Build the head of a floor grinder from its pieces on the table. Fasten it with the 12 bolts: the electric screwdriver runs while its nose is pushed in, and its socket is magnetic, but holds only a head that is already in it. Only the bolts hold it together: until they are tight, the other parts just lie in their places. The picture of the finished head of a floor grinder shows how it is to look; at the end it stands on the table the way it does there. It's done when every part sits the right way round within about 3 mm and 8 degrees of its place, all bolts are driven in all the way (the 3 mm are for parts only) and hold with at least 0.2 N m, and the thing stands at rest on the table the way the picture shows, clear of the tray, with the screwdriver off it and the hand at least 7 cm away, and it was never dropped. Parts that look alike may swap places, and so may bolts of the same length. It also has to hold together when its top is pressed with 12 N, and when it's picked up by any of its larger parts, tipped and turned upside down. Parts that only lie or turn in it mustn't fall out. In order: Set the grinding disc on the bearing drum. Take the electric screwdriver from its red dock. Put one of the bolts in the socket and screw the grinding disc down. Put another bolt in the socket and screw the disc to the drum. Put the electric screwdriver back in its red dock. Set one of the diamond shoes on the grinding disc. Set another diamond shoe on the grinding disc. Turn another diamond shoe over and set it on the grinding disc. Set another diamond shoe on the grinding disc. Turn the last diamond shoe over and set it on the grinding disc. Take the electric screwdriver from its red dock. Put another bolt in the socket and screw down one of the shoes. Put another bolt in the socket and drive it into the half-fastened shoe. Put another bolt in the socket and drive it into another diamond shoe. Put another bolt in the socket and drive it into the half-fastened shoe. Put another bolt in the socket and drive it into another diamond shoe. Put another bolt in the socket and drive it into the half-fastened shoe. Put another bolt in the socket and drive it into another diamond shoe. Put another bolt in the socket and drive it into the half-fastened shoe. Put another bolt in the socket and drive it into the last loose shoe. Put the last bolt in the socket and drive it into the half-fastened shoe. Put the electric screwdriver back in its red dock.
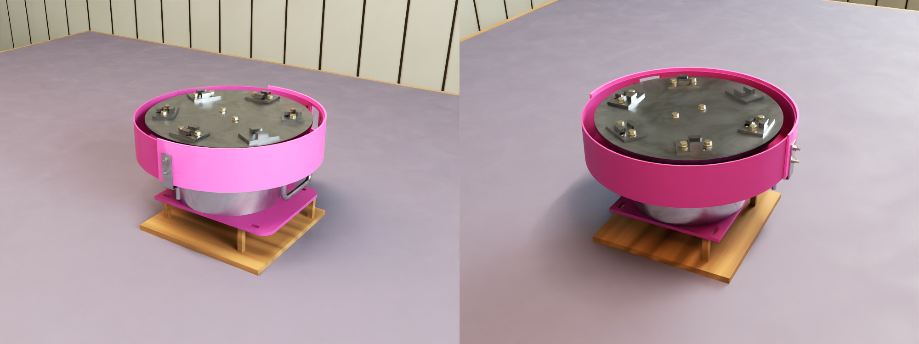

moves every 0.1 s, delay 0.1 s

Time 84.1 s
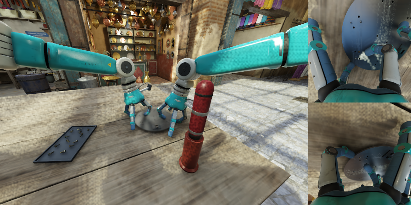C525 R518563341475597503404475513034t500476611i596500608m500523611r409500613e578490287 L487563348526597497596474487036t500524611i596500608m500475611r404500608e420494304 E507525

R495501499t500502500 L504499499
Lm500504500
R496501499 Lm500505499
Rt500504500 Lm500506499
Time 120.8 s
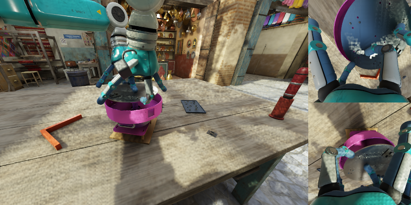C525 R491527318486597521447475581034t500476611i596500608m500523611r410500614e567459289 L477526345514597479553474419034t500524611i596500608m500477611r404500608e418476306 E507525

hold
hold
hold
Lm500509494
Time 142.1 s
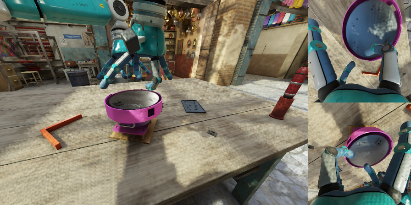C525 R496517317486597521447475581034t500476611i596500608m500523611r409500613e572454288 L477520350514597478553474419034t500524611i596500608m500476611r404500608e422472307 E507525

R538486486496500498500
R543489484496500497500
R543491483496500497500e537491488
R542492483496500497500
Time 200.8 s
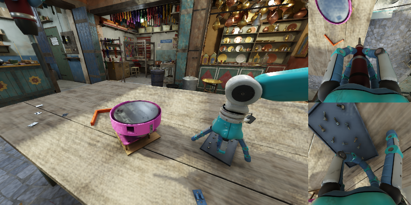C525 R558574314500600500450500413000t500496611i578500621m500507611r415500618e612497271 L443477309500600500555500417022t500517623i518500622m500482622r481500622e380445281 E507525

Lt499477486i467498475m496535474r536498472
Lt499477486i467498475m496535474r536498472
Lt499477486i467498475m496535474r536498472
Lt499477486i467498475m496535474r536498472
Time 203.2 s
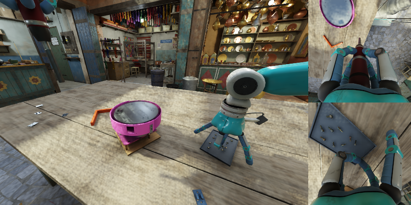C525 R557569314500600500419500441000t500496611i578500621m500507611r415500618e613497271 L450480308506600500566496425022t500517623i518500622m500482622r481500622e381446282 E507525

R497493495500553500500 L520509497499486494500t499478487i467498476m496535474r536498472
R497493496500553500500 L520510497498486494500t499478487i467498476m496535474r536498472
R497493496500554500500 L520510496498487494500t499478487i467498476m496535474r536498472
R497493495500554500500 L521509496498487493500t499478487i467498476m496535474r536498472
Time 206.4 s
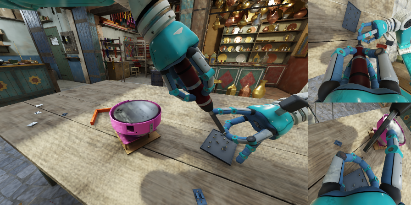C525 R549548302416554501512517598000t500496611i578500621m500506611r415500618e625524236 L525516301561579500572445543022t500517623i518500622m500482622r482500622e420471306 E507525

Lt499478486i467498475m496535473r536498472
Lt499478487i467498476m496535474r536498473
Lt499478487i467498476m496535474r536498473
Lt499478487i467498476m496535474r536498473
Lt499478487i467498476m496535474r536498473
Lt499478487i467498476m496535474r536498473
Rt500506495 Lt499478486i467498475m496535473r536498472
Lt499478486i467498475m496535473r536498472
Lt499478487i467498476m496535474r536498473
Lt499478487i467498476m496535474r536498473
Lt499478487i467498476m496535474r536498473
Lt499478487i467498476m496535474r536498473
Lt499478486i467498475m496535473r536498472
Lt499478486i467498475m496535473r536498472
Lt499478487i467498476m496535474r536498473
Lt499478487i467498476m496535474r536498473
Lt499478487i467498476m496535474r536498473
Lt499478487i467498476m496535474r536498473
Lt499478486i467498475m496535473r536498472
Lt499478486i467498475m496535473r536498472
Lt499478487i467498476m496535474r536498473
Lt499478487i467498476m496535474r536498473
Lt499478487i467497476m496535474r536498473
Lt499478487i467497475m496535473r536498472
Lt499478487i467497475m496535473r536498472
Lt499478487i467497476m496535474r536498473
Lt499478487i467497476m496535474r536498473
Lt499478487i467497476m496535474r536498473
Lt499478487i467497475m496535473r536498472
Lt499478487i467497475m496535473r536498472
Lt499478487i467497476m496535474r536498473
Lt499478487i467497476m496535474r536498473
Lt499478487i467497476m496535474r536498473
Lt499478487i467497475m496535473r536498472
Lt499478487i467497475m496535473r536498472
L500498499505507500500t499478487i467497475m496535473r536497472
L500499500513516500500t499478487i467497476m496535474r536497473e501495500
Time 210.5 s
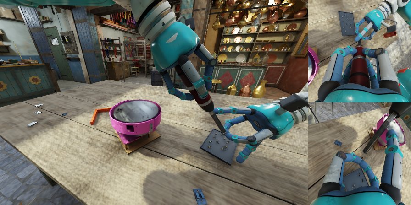C525 R549548302416554501512517598000t500496611i578500621m500506611r415500618e626523236 L525517301561579499578439489022t500517623i518500622m500482622r482500622e420469306 E507525

L501499499523531500500t499478487i467497475m496535473r535497473e502494500
L501498499517522499500t499478487i467497475m496535473r535497473
R499499499 L501497499511513499500t499478487i467497476m496535474r536497473
Lt499478487i468497475m496535473r536497472
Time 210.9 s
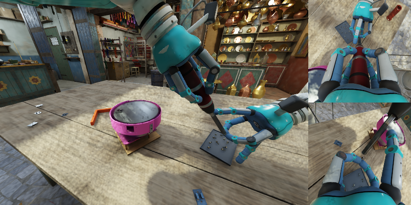C525 R549549302416554501512517598000t500496611i578500621m500506611r415500618e625524236 L526518302562579499563450441022t500517623i518500622m500482622r482500622e421468306 E507525

Lt499478487i468497475m496535473r536497473
L499498499500500500500t499478487i467497475m496535473r535497473
Lt499478487i468497475m496535473r535497473
Lt499478487i468497476m496535474r536497473
Lt499478487i468497475m496535473r536497472
L500497499t499478487i468497476m496535473r536497473
Lt499478487i468497475m496535473r535497473
Lt499478487i468497475m496535473r535497473
Lt499478487i468497476m496535473r536497473
Lt499478487i468497475m496535473r536497472
Lt499478487i468497476m496535473r536497473
Lt499478487i468497476m496535473r535497473
Lt499478487i468497476m496535473r535497473
Lt499478487i468497476m496535473r536497473
L500498499501502500500t499478487i468497475m496535473r536497472
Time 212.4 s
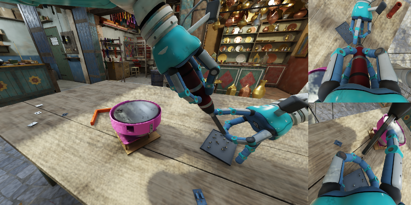C525 R549549302416554501512517598000t500496611i578500621m500506611r415500618e625524236 L526518302562579499562451439022t500517623i518500622m500482622r482500622e421468306 E507525

L500498499508510500500t499478487i468497476m496535473r536497473
L499498500515519500500t499478487i468497476m496535473r535497473
L499498499522528500500t499478487i468497476m496535473r535497473
L500498499527534499500t499478487i468497476m496535473r536497473
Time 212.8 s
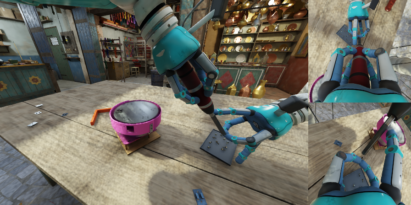C525 R549549302416554501512517598000t500496611i578500621m500506611r415500618e625524236 L525518302561579499547462420022t500517623i518500622m500482622r482500622e421468306 E507525

Rm500488489 L500498499528537499500t499478487i468497476m496535473r536497473
L500498500527535499500t499478487i468497476m496535473r536497473
L500498500522528499500t499478487i468497476m496535473r535497473e501494500
L499498499516520500500t499478487i468497476m496535473r535497473
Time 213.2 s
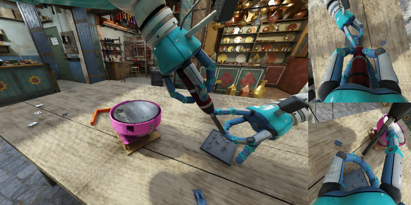C525 R549549302416554501512517598000t500496611i578500621m500506611r415500618e625524236 L526519302562579499498500400022t500517623i518500622m500482622r482500622e421467306 E507525

L499497499508510500500t499478487i468497476m496535473r536497473
L500498499502503500500t499478487i468497476m496535473r536497473
Lt499478487i468497476m496535473r536497473
Lt499478487i468497476m496535473r535497473
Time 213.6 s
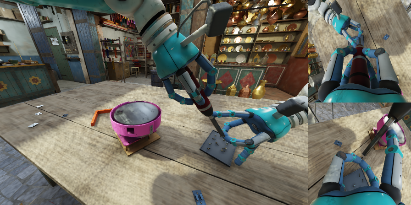C525 R549550301416554500512517598000t500496611i578500621m500506611r415500618e625524236 L526520302561579498485510402022t500517623i518500622m500482622r482500622e421467306 E507525

Lt499478487i468497476m496535473r535497473
Lt499478487i468497476m496535473r536497473
Lt499478487i468497476m496535473r536497473
Lt499478487i468497476m496535473r536497473
Lt499478487i468497476m496535473r535497473
Lt499478487i468497476m496535473r535497473
Lt499478487i468497476m496535473r536497473
Lt499478487i468497476m496535473r536497473
Lt499478487i468497476m496535473r536497473
Lt499478487i468497476m496535473r535497473
Lt499478487i468497476m496535473r535497473
Lt499478487i468497476m496535473r536497473
L500498499t499478487i468497476m496535473r536497473
L501500499t499478487i468497476m496535473r536497473
L502501499t499478487i468497476m496535473r535497473
L502501499t499478487i468497476m496535473r535497473
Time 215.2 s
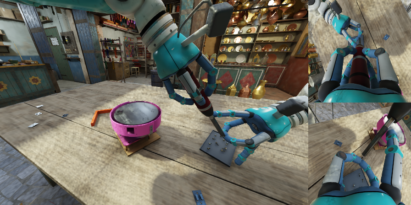C525 R549550302416554501512517598000t500496611i578500621m500506611r415500618e625524236 L526520302561579499485510402022t500517623i518500622m500482622r482500622e422467306 E507525

R500497499 L502500499t499478487i468497476m496535473r536497473
R500497499 Lt499478487i468497476m496535473r536497473
L501499499t499478487i468497476m496535473r536497473
L501499500t499478487i468497476m496535473r536497473
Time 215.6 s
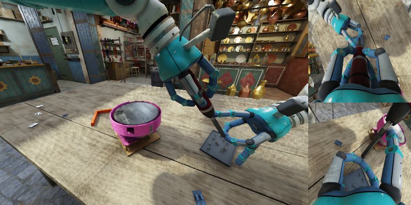C525 R549550301416554501512517598000t500496611i578500621m500506611r415500618e625524236 L527521302562579498485510402022t500517623i518500622m500482622r482500622e423468306 E507525

L501499501t499478487i468497476m496535473r535497473
L501499501t499478487i468497476m496535473r536497472
Lt499478487i468497476m496535473r536497472
Lt499478487i468497476m496535473r536497472
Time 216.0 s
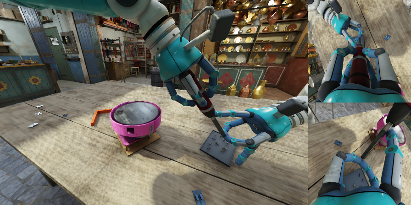C525 R549550302416554501512517598000t500496611i578500621m500507611r415500618e625524236 L527521303562579498485510402022t500517623i518500622m500482622r482500622e423468306 E507525

Lt499478487i468497476m496535473r536497473
Lt499478487i468497476m496535473r536497473
Lt499478487i468497476m496535473r536497473
Lt499478487i468497476m496535473r536497472
Lt499478487i468497476m496535473r536497472
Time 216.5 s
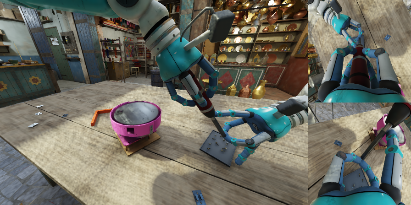C525 R549550302416554501512517598000t500496611i578500621m500507611r415500618e625524236 L527521303562579498485510402022t500517623i518500622m500482622r482500622e423468306 E507525

Lt499478487i468497476m496535473r536497472
Lt499478487i468497476m496535473r536497473
Lt499478487i468497476m496535473r536497473
Lt499478487i468497476m496535473r536497472
Lt499478487i468497476m496535473r536497472
L500498499500499500500t499478487i468497476m496535473r536497472
L500497499496495500500t499478487i468497476m496535473r536497473
L500497499492489501500t499478487i468497476m496535473r535497473
L500497499486481501500t499478487i468497476m496535473r535497473
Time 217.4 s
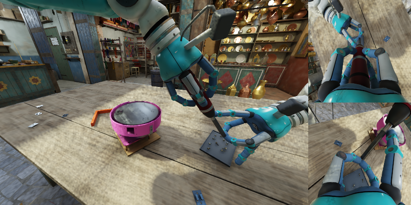C525 R549550301416554500512517598000t500496611i578500621m500507611r415500618e625524236 L527521303562579498490505401022t500517623i518500622m500482622r482500622e423468306 E507525

L501497499481475500500t499478487i468497476m496535473r536497472
L501497499479472501500t499478487i468497476m496535473r536497472
L500497499479471501500t499478487i468497476m496535473r535497473
L500497499479472500500t499478487i468497476m496535473r535497473
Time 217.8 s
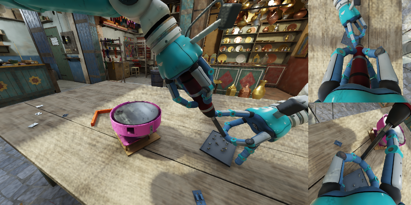C525 R549550302416554501512517598000t500496611i578500621m500507611r415500618e625524236 L527521303561579499528477407022t500517623i518500622m500482622r482500622e423469306 E507525

L500497499479473500500t499478487i468497476m496535473r536497473
L500497500480474501500t499478487i468497476m496535474r536497473e501500500
L500497500485479501500t499478487i468497476m496535474r536497473
L500497499496494500500t499478487i468497476m496535473r536497473
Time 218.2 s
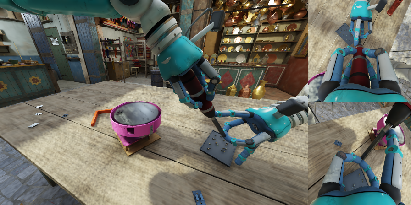C525 R549551302416554501512517598000t500496611i578500621m500507611r415500618e625524236 L528521303561579499562452439022t500517623i518500622m500482622r482500622e423471306 E507525

L500498499503504499500t499478487i468497476m496535473r535497473
L500498500499498500500t499478487i468497476m496535473r536497473
L500497499494492500500t499478487i468497476m496535474r535497473
L500497499498497500500t499478487i468497476m496535473r535497473
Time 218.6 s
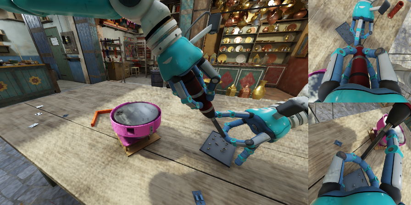C525 R549551302416554501512517598000t500496611i578500621m500507611r415500618e625524236 L528522303561579499563451440022t500517623i518500622m500482622r481500622e423471306 E507525

L499498499503503500500t499478487i468497476m496535474r535497473
Lt499478487i468497476m496535473r536497473
Lt499478487i468497476m496535473r536497472
Lt499478487i468497476m496535473r536497473
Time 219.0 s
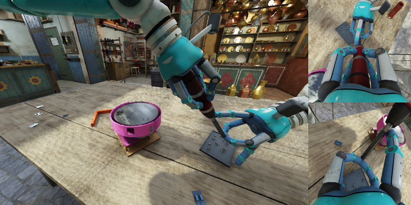C525 R549551302416554501512517598000t500496611i578500621m500507611r415500618e625524236 L527522303561579499563451439022t500517623i518500622m500482622r482500622e423472306 E507525

Lt499478487i468497476m496535473r535497473
Lt499478487i468497476m496535473r535497473
Lt499478487i468497476m496535473r536497473
Lt499478487i468497476m496535473r536497472
Lt499478487i468497476m496535473r536497473
Lt499478487i468497476m496535473r535497473
Lt499478487i468497476m496535473r535497473
Lt499478487i468497476m496535473r536497473
Lt499478487i468497476m496535473r536497472
Lt499478487i468497476m496535473r536497473
Lt499478487i468497476m496535473r535497473
L499497499496494500500t499478487i468497476m496535473r535497473
L500497499490486500500t499478487i468497476m496535473r536497473
L500497500484479500500t499478487i468497476m496535473r536497472
L500498500481476500500t499478487i468497476m496535474r535497473
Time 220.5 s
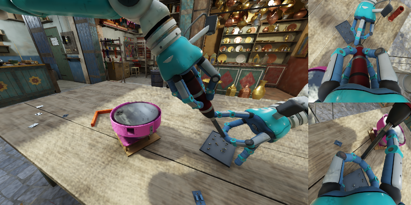C525 R549551302416554501512517598000t500496611i578500621m500507611r415500618e625524236 L527521303561579499568447450022t500517623i518500622m500482622r482500622e423472306 E507525

L500498499489486500500t499478487i468497476m495535474r535497473
L501499498501501500500t499479487i468497476m495535474r535497473
Lt499479487i468497476m495535473r536497472
L500498499501500500500t499479487i468497476m495535474r536497472
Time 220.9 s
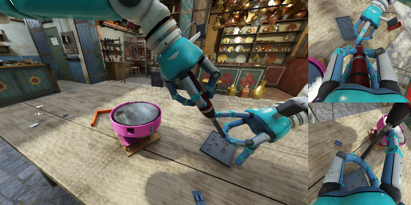C525 R549551301416554501512517598000t500496611i578500621m500507611r415500618e625524236 L528522303561579499576441472022t500517623i518500622m500482622r482500622e423473306 E507525

L500498500499497500500t499479487i468497476m495535474r535497473
Lt499478487i468497476m496535473r535497473e501497500
Lt499478487i468497476m496535473r535497474
L500498499500500500500t499478487i468497476m495535473r535497473
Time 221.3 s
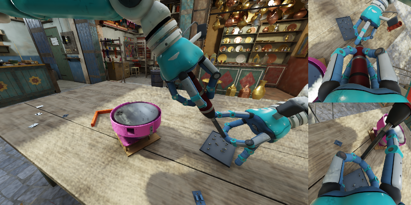C525 R549551302416554501512517598000t500496611i578500621m500507611r415500618e625524236 L528522303561579499576441473022t500517623i518500622m500482622r481500622e423473306 E507525

Lt499478487i468497476m495535473r535497473
Lt499478488i468497477m495535474r536497473
Lt499479487i468497476m495535474r535497473
Lt499478487i468497476m495535473r535497473
Lt499478487i468497476m495535473r535497473
Lt499478487i468497476m495535473r535497473
Lt499478487i468496476m495535473r535497473
Lt499478487i468496477m495535474r535497473
Lt499478487i468496477m495535474r535497473
L500498499499498500500t499478487i468496476m495535473r535497473
